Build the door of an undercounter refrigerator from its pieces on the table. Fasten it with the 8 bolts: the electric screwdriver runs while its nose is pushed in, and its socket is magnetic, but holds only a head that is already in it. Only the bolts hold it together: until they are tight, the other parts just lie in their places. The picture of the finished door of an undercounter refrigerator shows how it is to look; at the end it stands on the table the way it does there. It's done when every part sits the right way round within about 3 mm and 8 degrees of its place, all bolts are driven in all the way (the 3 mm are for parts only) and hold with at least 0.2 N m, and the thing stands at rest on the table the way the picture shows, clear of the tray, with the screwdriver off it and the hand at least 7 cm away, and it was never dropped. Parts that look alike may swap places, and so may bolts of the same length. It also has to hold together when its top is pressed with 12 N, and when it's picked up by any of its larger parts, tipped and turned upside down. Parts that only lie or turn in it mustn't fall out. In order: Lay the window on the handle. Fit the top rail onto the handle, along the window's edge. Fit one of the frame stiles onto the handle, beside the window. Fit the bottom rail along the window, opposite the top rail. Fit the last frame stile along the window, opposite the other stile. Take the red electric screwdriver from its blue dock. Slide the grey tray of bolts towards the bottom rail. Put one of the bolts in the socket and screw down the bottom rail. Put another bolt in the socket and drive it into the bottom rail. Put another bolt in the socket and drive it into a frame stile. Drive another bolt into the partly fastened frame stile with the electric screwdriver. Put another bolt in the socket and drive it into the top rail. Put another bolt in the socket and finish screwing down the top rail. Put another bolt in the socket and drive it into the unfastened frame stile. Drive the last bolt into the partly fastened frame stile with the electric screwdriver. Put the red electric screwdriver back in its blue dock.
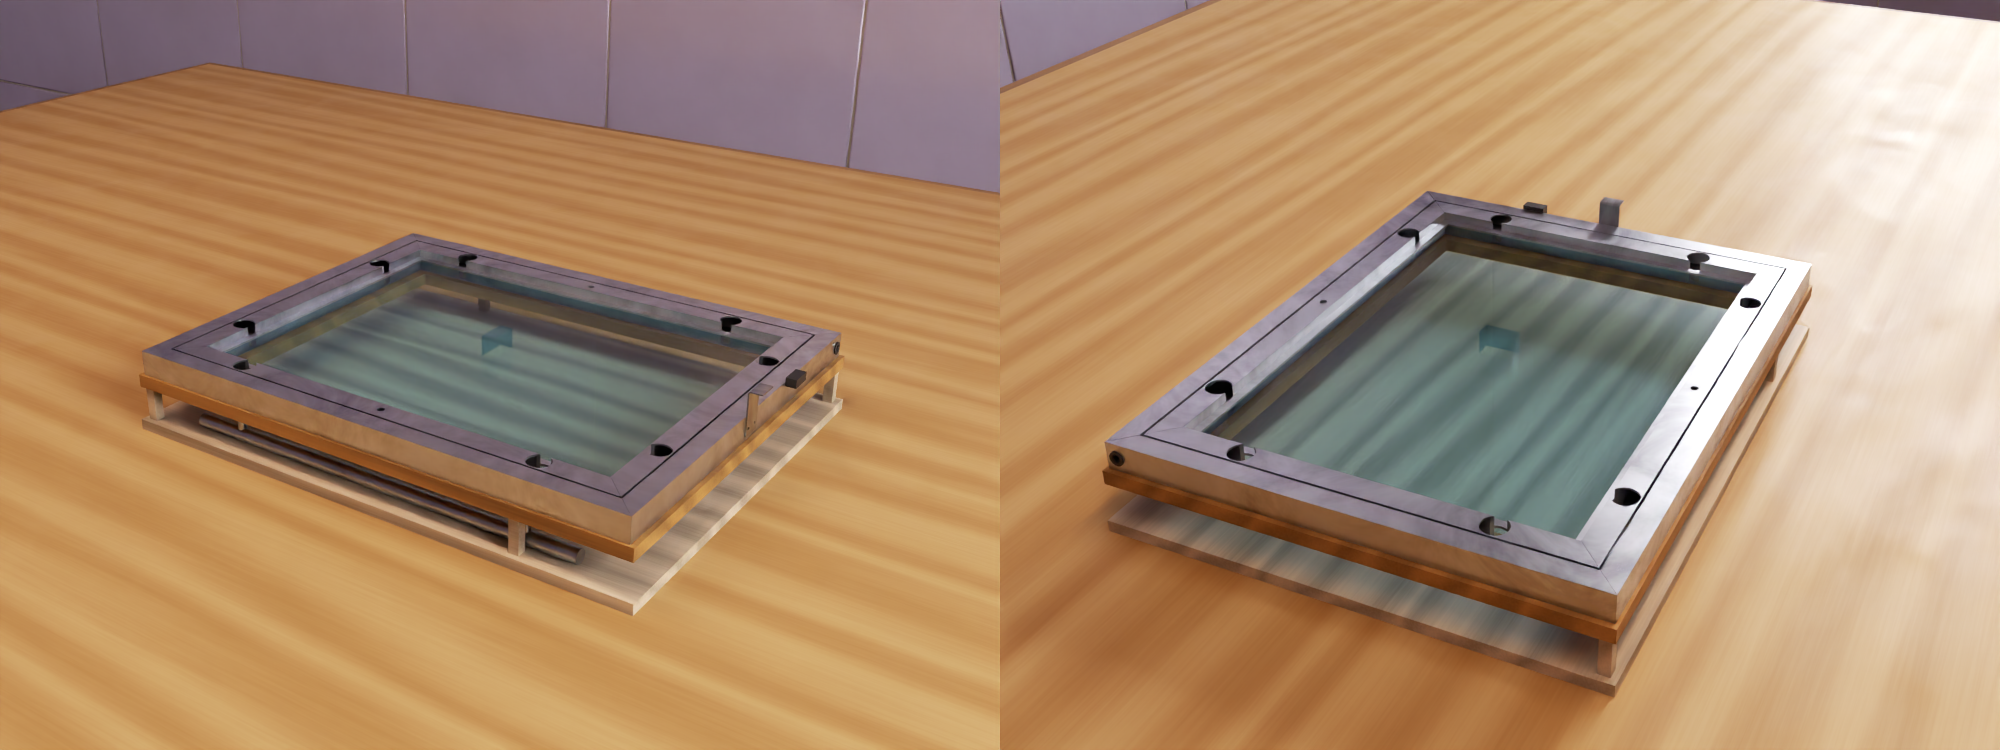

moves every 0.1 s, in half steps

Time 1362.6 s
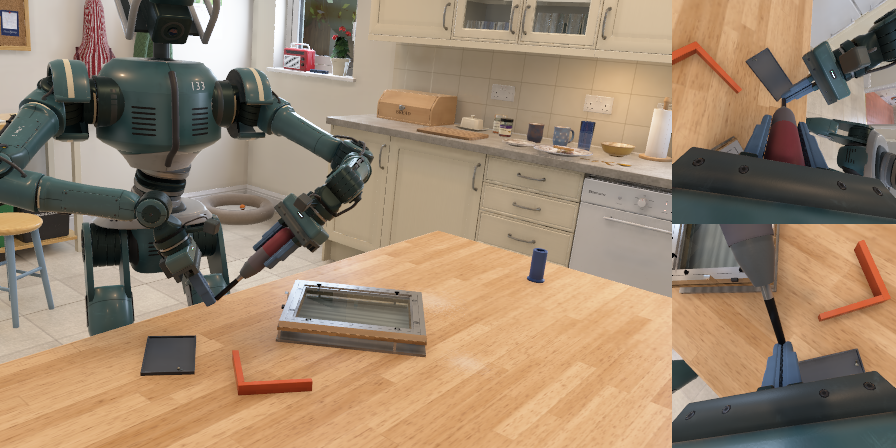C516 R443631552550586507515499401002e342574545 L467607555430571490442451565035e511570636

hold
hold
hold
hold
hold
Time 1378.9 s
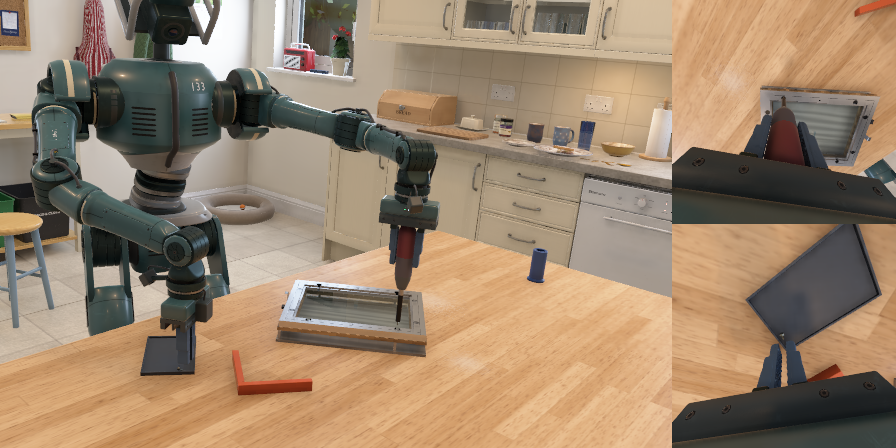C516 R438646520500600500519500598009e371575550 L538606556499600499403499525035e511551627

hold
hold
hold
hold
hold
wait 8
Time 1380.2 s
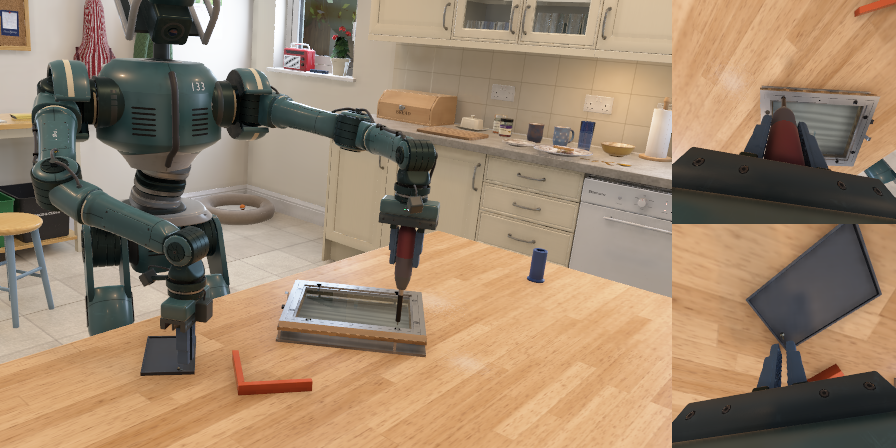C516 R438646520500600500519500598009e371575550 L538606556499600499403499525035e511551627

hold
hold
hold
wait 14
R500500500500500500491
R500500500500496500500
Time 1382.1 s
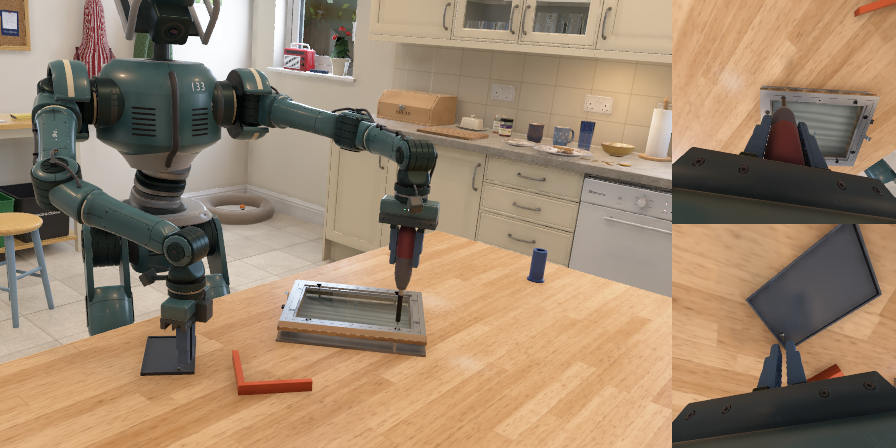C516 R438646520500600500519500598004e371575550 L538606556499600499403499525035e511551627

R499500499500492500500
R499502499500484500500
R497502497500476500500
R497502497500468500500
R496500496499464499500
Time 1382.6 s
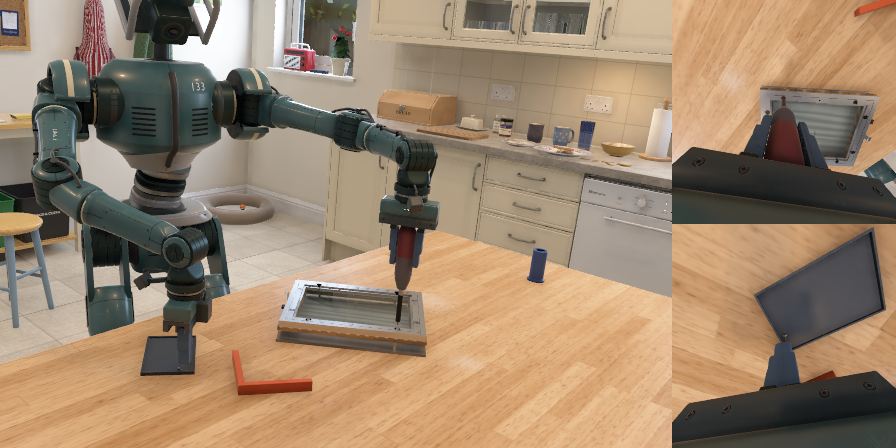C516 R437647519500600500502500600000e371575550 L538606556499600499403499525035e511551627

R496500496499464499500
R498502494500464500500
R498502494500464500500
R498502494500464500500
R496500496500468500500
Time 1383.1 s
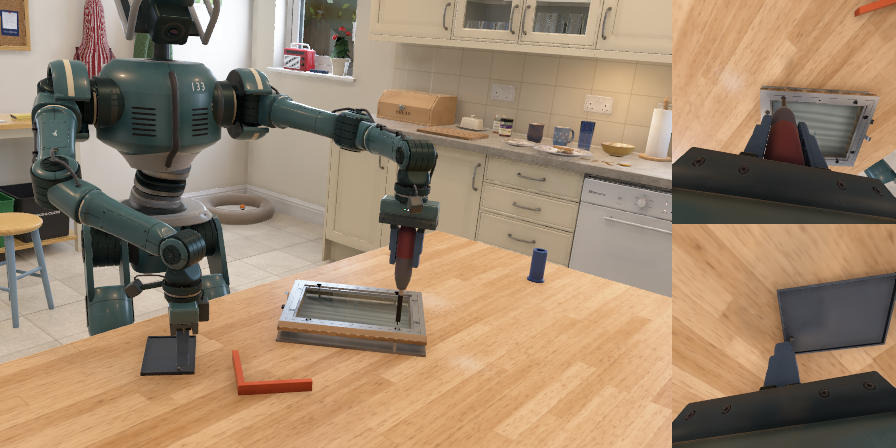C516 R437647518500600500469500595000e371574550 L538606556499600499403499525035e511551627

R499502496500474500500
R500504497500482500500
R499506499500488500500
R499508501
R499510501
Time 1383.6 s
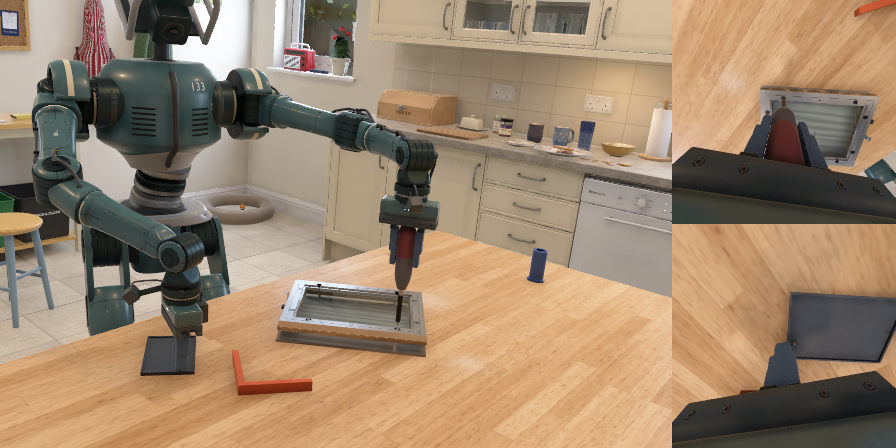C516 R436648517500600500455500589000e371574550 L538606556499600499403499525035e511551627

R500510500
R500510500
R500508500
R500506500
R500506500
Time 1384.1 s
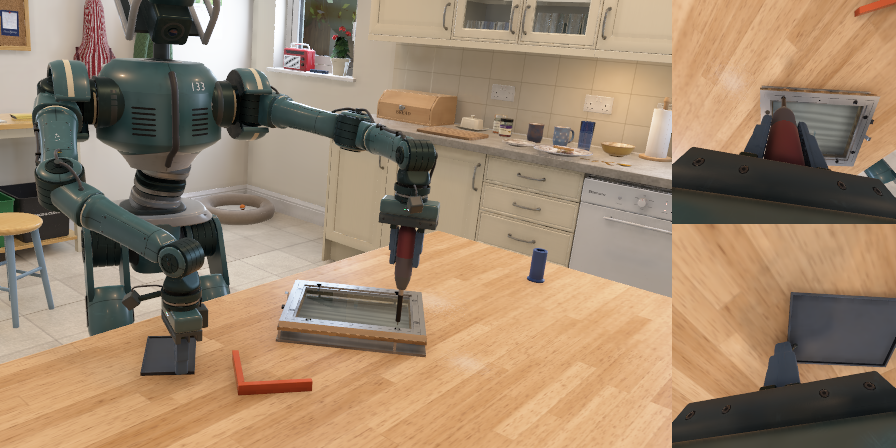C516 R436651517500600500455500589000e372575551 L538606556499600499403499525035e511551627

hold
R500500500
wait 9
R499500501
R499498501
R497498503
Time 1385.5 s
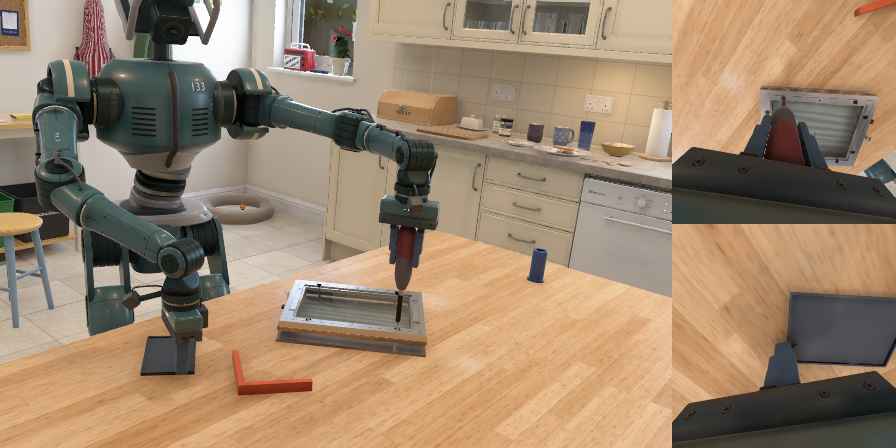C516 R436651517500600500455500589000e372575551 L538606556499600499403499525035e511551627

R497498505
R495500510
R494500511
R494500511
R492500512
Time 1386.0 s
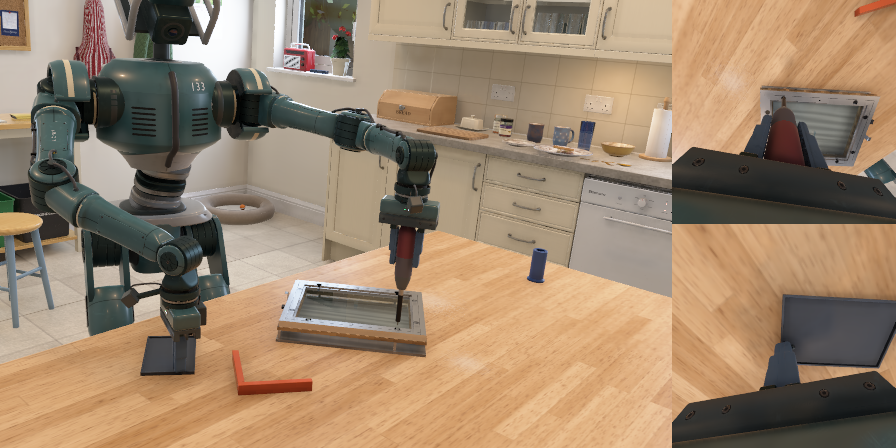C516 R435651519500600500455500589000e369576550 L538606556499600499403499525035e511551627

R492500515
R494500514
R494500511
R495502510
R495500507
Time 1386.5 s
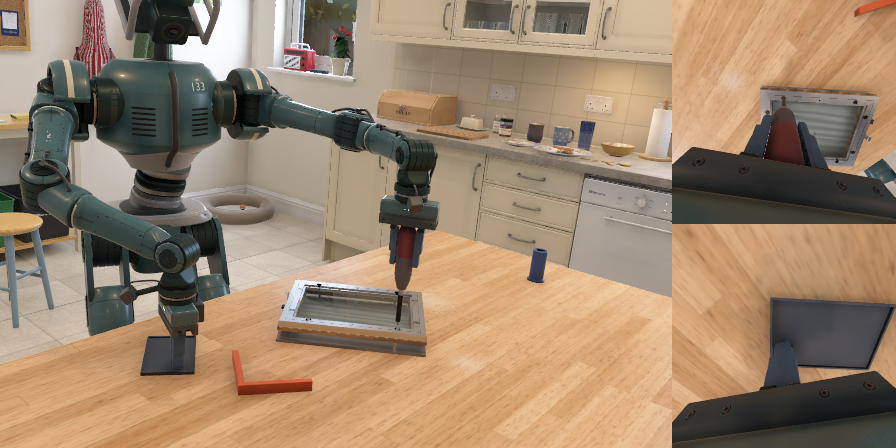C516 R433651522500600500455500589000e366576549 L538606556499600499403499525035e511551627

R495500507500500500514
R498494504500500500508
R503486500
R508480506
R514478519
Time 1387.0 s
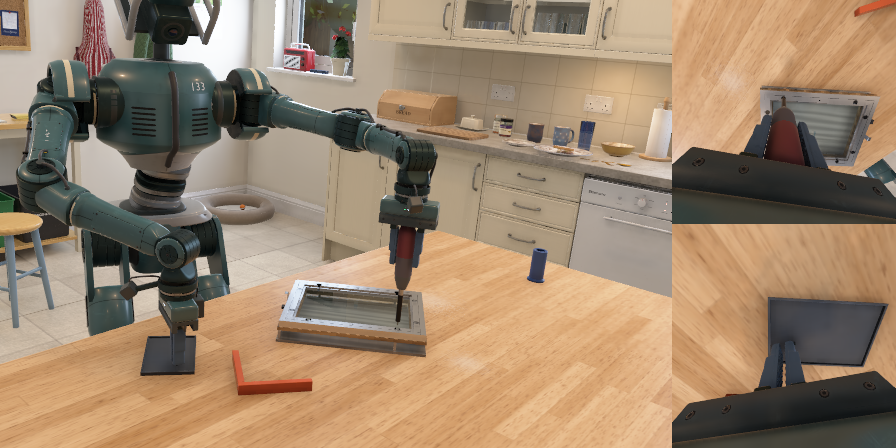C516 R434648524500600500455500589006e365575548 L538606556499600499403499525035e511551627

R515480526
R513484526
R507490517
hold
hold
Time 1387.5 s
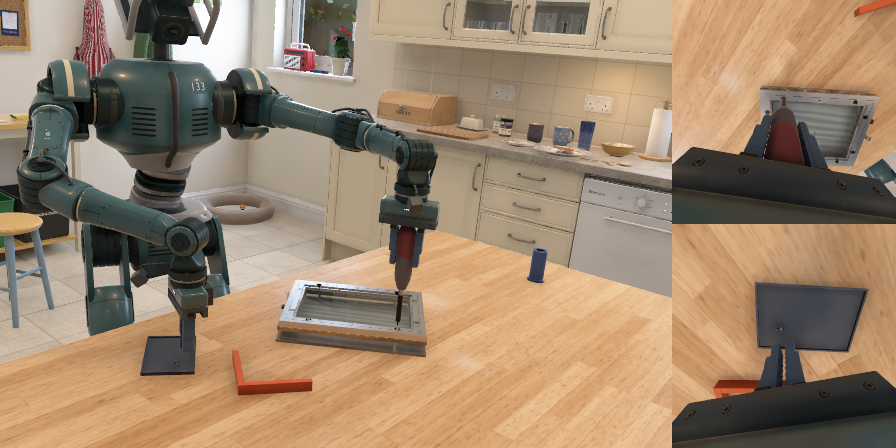C516 R436645529500600500455500589006e365575548 L538606556499600499403499525035e511551627

hold
hold
hold
hold
hold
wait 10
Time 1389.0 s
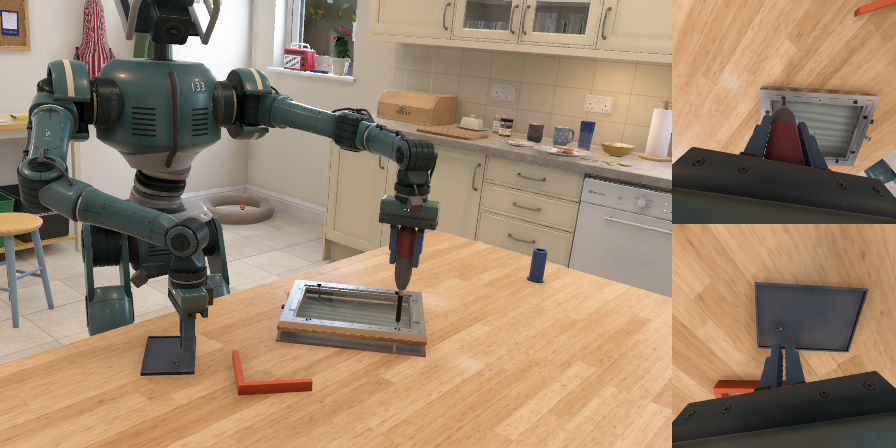C516 R436645529500600500455500589006e365575548 L538606556499600499403499525035e511551627

hold
hold
hold
hold
hold
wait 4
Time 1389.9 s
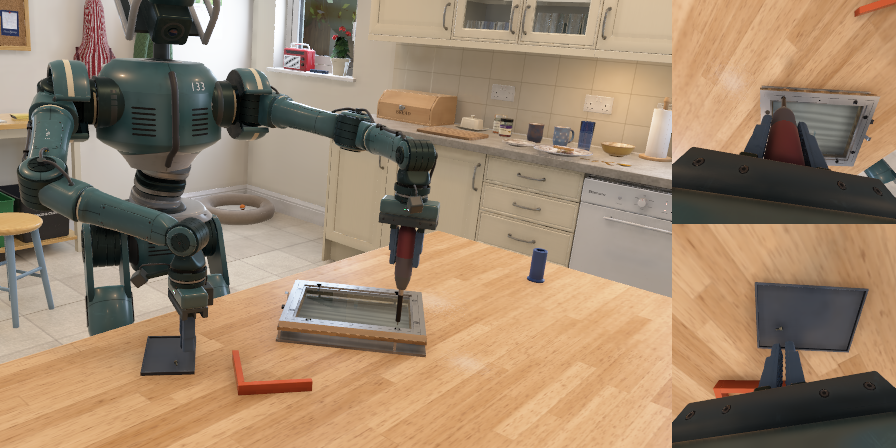C516 R436645529500600500455500589006e365575548 L538606556499600499403499525035e511551627

hold
hold
hold
hold
hold
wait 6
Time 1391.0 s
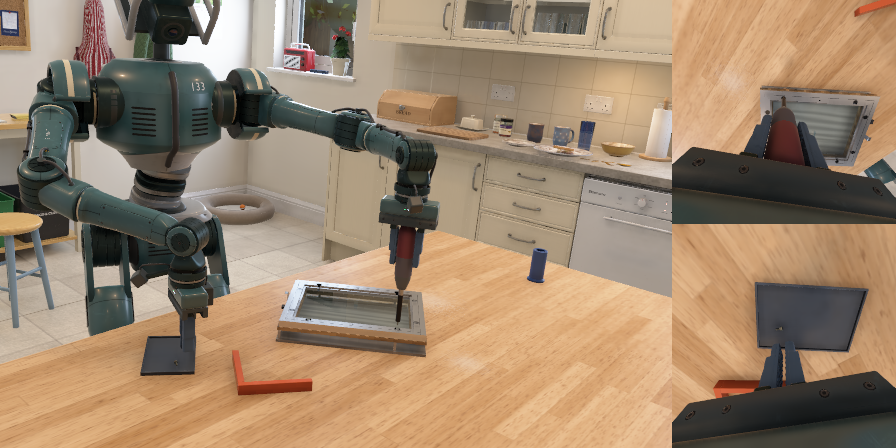C516 R436645529500600500455500589006e365575548 L538606556499600499403499525035e511551627

hold
hold
hold
hold
hold
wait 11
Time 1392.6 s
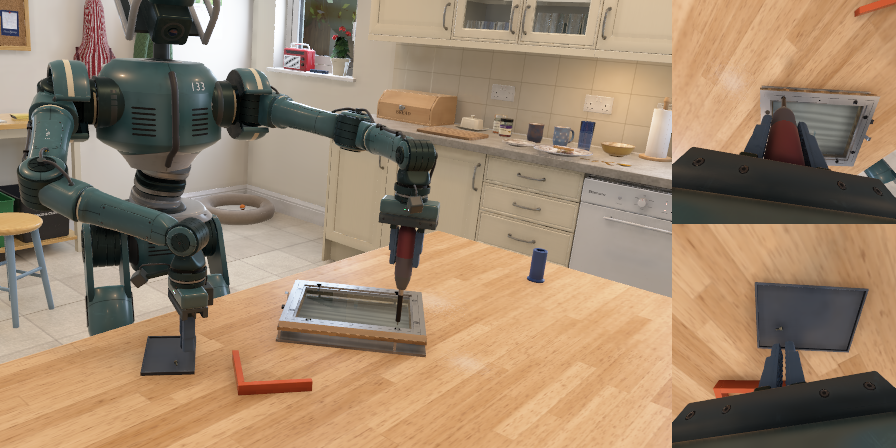C516 R436645529500600500455500589006e365575548 L538606556499600499403499525035e511551627

hold
hold
hold
hold
hold
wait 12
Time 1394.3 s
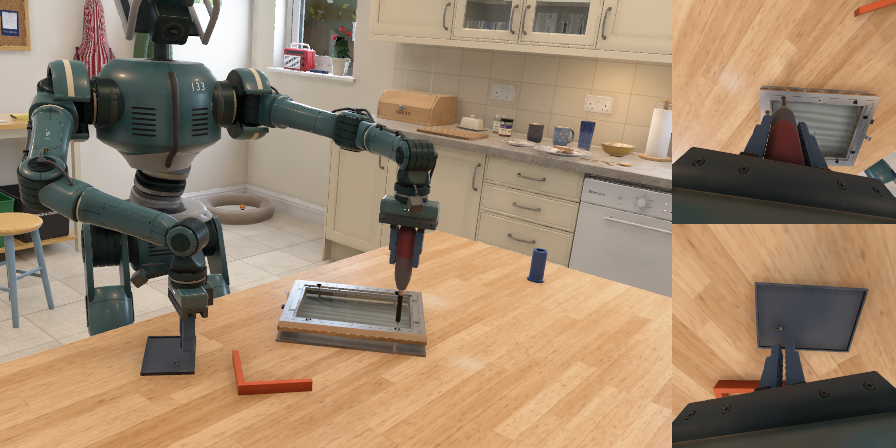C516 R436645529500600500455500589006e365575548 L538606556499600499403499525035e511551627

hold
hold
hold
hold
hold
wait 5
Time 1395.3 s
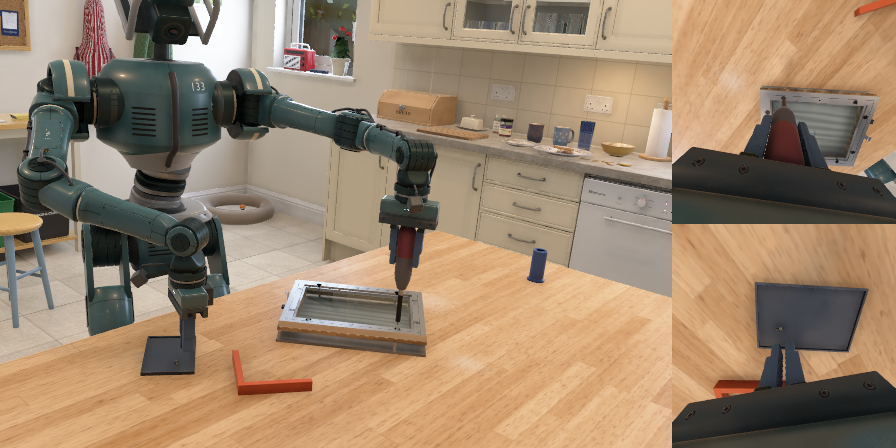C516 R436645529500600500455500589006e365575548 L538606556499600499403499525035e511551627

hold
hold
hold
hold
hold
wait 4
